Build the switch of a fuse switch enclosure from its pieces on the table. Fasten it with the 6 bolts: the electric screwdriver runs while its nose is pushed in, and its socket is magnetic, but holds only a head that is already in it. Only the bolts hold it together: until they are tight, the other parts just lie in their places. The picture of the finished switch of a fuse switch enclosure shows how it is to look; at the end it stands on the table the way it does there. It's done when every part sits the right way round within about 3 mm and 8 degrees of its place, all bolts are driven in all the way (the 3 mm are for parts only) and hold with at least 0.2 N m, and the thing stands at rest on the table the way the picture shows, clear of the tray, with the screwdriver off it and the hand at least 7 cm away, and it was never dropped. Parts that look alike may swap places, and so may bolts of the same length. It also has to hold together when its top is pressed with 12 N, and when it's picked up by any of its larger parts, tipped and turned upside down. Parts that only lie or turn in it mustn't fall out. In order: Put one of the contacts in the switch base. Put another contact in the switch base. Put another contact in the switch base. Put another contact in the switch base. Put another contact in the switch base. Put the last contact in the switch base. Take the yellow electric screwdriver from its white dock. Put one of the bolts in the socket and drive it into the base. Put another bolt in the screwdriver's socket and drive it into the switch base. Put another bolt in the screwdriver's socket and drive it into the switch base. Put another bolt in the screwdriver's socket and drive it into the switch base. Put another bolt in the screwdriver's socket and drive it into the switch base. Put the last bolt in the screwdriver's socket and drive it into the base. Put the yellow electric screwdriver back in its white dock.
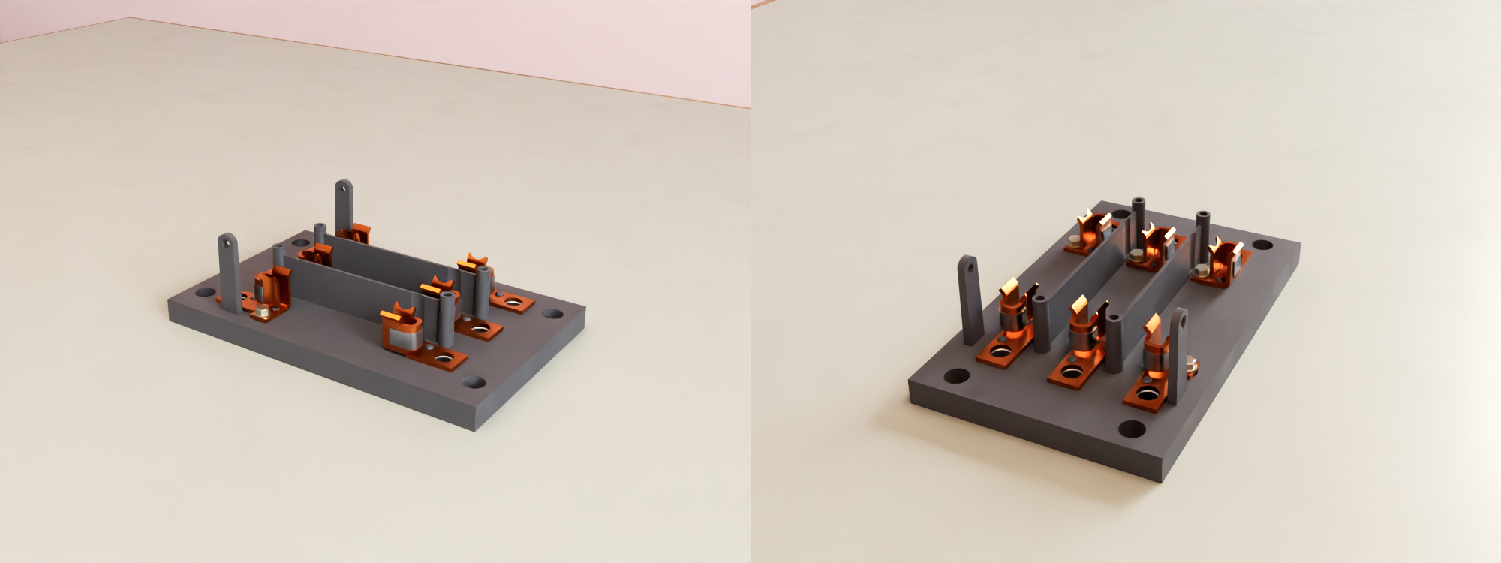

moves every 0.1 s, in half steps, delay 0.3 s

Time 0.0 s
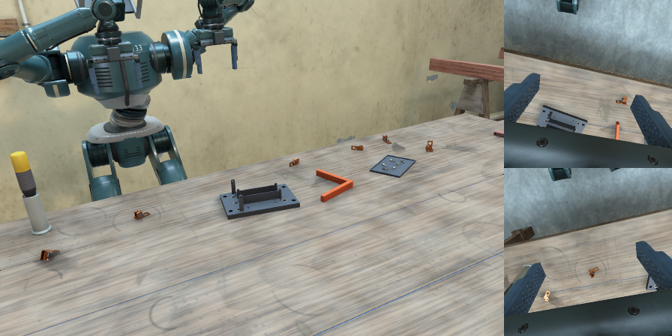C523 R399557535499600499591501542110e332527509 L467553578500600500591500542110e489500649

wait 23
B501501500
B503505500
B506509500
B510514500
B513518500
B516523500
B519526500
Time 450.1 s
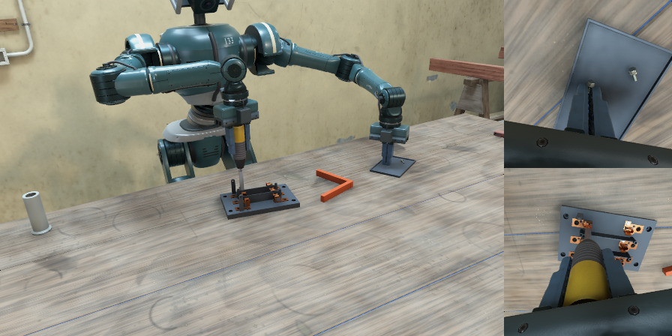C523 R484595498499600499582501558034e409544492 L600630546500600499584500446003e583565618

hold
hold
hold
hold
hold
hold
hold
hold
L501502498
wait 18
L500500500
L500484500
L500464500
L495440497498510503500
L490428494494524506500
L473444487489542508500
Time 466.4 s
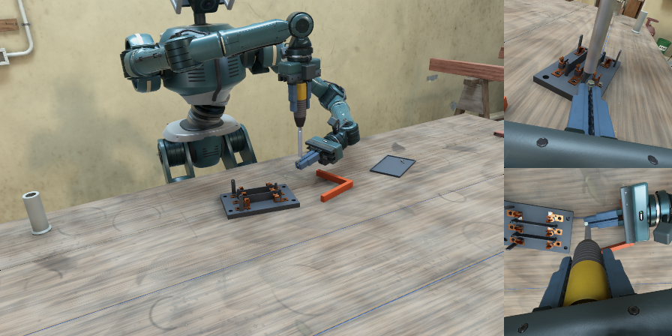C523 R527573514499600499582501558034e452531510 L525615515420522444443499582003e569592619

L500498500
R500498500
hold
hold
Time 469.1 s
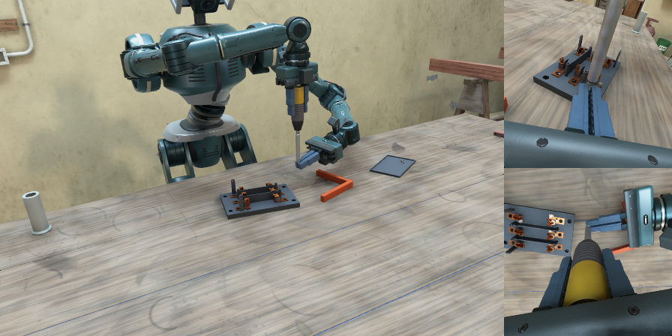C523 R526575514499600499582501558034e451532508 L525615515420522444443499582003e569592619

R500512500 L500496500497500501500
R500512500
hold
hold
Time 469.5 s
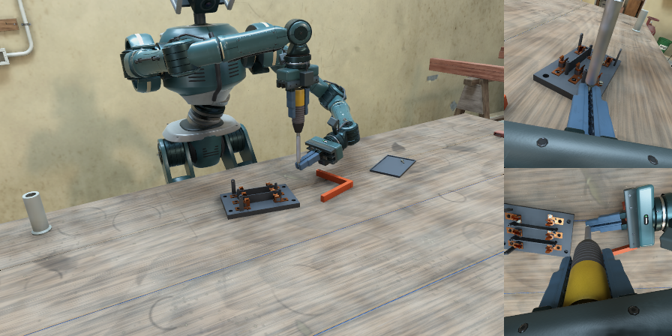C523 R526577514499600500582501558034e451533508 L525615515420523444443499582003e569592619

hold
R501502498
R501496498
R503496499
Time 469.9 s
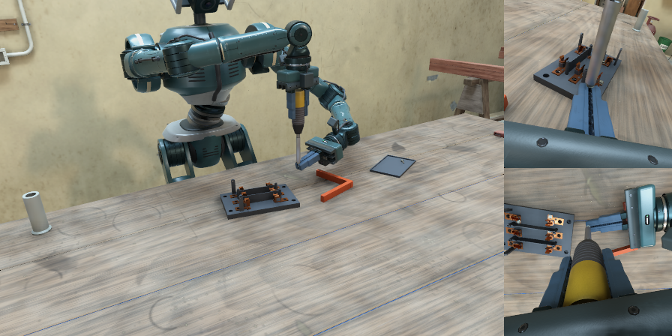C523 R526578514499600500581501558034e451533508 L525616515420523444443500582002e569592619

R502498501
hold
hold
hold
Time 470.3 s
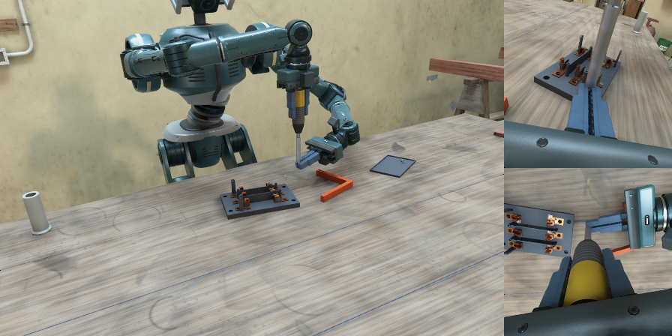C523 R526577514499600500582501558034e451533508 L526615515420522444443500582003e569592619

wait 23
L500500500500500500515
L500500500500500500510
hold
hold
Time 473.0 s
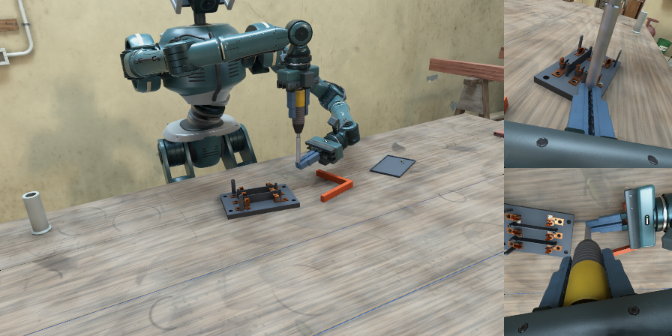C523 R526577514499600500582501558034e451533508 L526615515420522444443500582003e569592619

R500496500
R500484500
R499472502
R499468502
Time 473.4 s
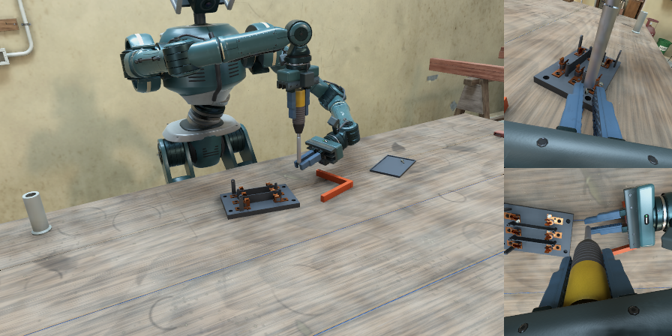C523 R526578514499600499582501558034e451533508 L526615515420522444443500582013e569592619

R499472502
R499482502
hold
hold
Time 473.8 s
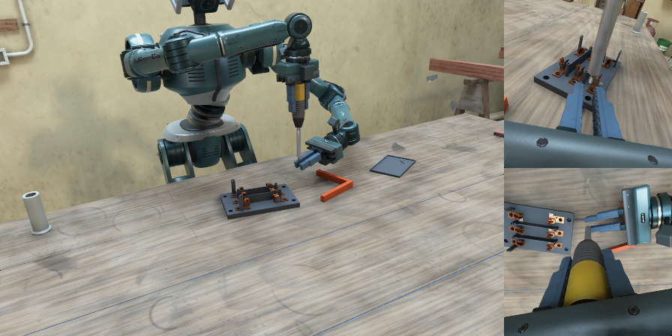C523 R526572514499600499582501558034e451531509 L526615515420522444443500582013e569592619

hold
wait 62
R493498496 L508498507
R477500487 L526494519
R459502475 L541490525510498503500
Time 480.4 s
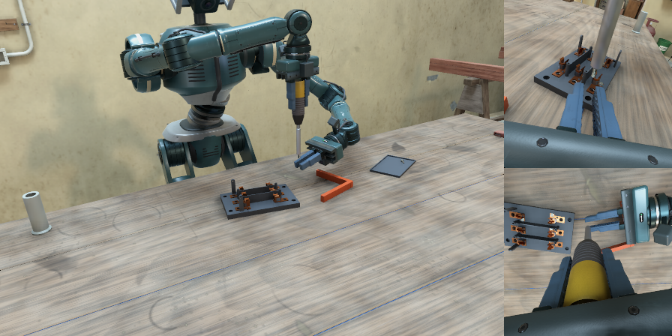C523 R526571514499600499582501558034e452530509 L526615515420522444443500582013e569592619

R441502462 L546484524527494509500
R428502452 L546484519543488513500
R423504450 L546492519556484515500
R422508451 L547502518564480518500
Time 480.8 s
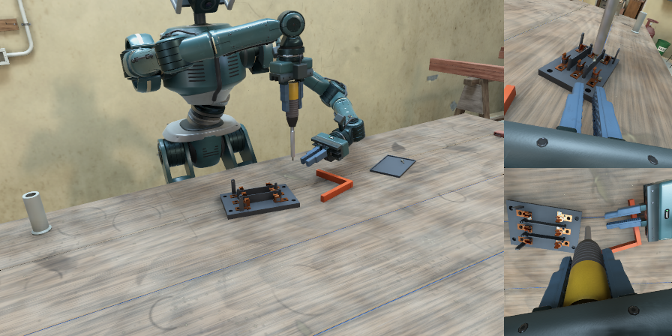C523 R520572511500600499582501558034e447530506 L532614519420524444442494581013e570590622

R424510452 L548506516564476518500
R425510451 L549508514562472517500
R424510448 L550506517563470515500
R433514455 L548506516561470514500
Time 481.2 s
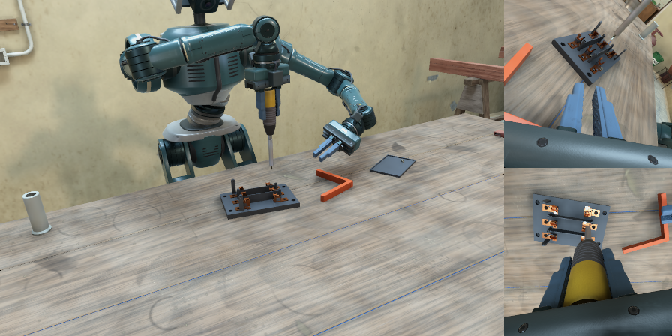C523 R502574499500600499582501558034e427533496 L543612523424539448435452558013e578577625

R450524470 L549506514558466515500
R471532482 L550506512557462514500
R489534491 L549504514556462511500
R498526499 L547502515556460511500
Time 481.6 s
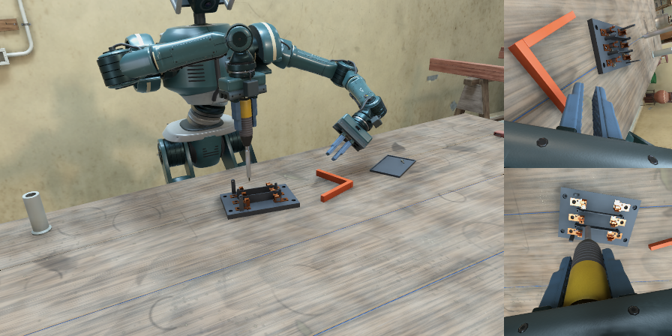C523 R489577490500600499582501558034e415535493 L552613526430553452433429521013e580572625

R502512501 L547502515554456510500
L548502516552454509500
L550502517551452508500
L547502518549452507500
